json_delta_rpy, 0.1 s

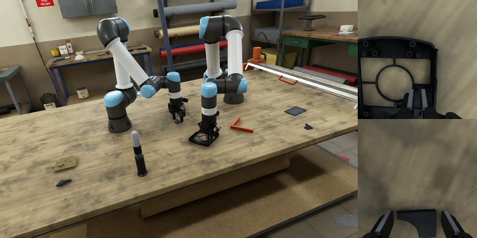R 167 -60 23, 0 -1 -100, 92 39 0, 66. L 477 12 34, -9 2 -100, 81 58 -6, 8. Camera 1444 -449 684, -85 27 -45, 34 94 -9

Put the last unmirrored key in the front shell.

{"right": {"grip": 0.58}, "left": {"grip": 0.11}}
